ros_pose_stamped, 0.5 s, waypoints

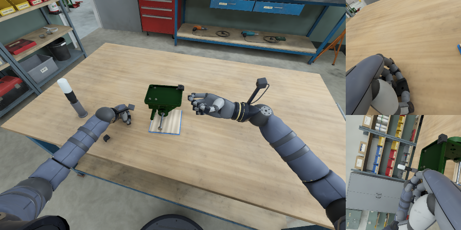R 461 -11 299, -49 83 27, 78 56 -29, 25, tips 16 19 107, 17 74 108, 7 43 74, -10 40 66, -21 39 59. L 606 303 -2, 16 -22 -96, -92 -38 -7, 13, tips 18 -26 106, 18 -64 108, 7 -44 71, -10 -40 63, -21 -39 57. Base. Head 7 50. Camera 125 9 637, 64 8 -77, 12 -99 0
right_pose: {position: {x: 0.4606, y: -0.0109, z: 0.2987}, orientation: {x: -0.375, y: -0.475, z: -0.284, w: 0.744}}
right_gripper: {position: 0.0245}
right_thumb: {thumb_x: 0.0161, thumb_y: 0.0191, thumb_z: 0.1068}
right_index: {index_x: 0.0169, index_y: 0.0742, index_z: 0.1078}
right_middle: {middle_x: 0.0066, middle_y: 0.0431, middle_z: 0.0738}
right_ring: {ring_x: -0.0097, ring_y: 0.0400, ring_z: 0.0661}
right_little: {little_x: -0.0209, little_y: 0.0390, little_z: 0.0594}
left_pose: {position: {x: 0.6058, y: 0.3033, z: -0.0024}, orientation: {x: 0.819, y: -0.556, z: 0.129, w: 0.047}}
left_gripper: {position: 0.0129}
left_thumb: {thumb_x: 0.0178, thumb_y: -0.0262, thumb_z: 0.1065}
left_index: {index_x: 0.0177, index_y: -0.0644, index_z: 0.1079}
left_middle: {middle_x: 0.0066, middle_y: -0.0437, middle_z: 0.0712}
left_ring: {ring_x: -0.0100, ring_y: -0.0401, ring_z: 0.0628}
left_little: {little_x: -0.0210, little_y: -0.0394, little_z: 0.0570}
base: {forward: 0.0000, left: 0.0000, turn_left: 0.000}
head: {pan: 0.123, tilt: 0.873}

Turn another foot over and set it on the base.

right_pose: {position: {x: 0.4615, y: -0.0108, z: 0.2983}, orientation: {x: -0.376, y: -0.474, z: -0.284, w: 0.744}}
right_thumb: {thumb_x: 0.0168, thumb_y: 0.0185, thumb_z: 0.1068}
right_middle: {middle_x: 0.0066, middle_y: 0.0434, middle_z: 0.0732}
right_ring: {ring_x: -0.0097, ring_y: 0.0400, ring_z: 0.0659}
right_little: {little_x: -0.0214, little_y: 0.0396, little_z: 0.0586}
left_pose: {position: {x: 0.6068, y: 0.3035, z: 0.0017}, orientation: {x: 0.820, y: -0.556, z: 0.129, w: 0.046}}
left_gripper: {position: 0.0000}
left_thumb: {thumb_x: 0.0173, thumb_y: -0.0290, thumb_z: 0.1046}
left_index: {index_x: 0.0185, index_y: -0.0587, index_z: 0.1055}
left_middle: {middle_x: 0.0064, middle_y: -0.0438, middle_z: 0.0662}
left_ring: {ring_x: -0.0099, ring_y: -0.0401, ring_z: 0.0582}
left_little: {little_x: -0.0208, little_y: -0.0394, little_z: 0.0531}
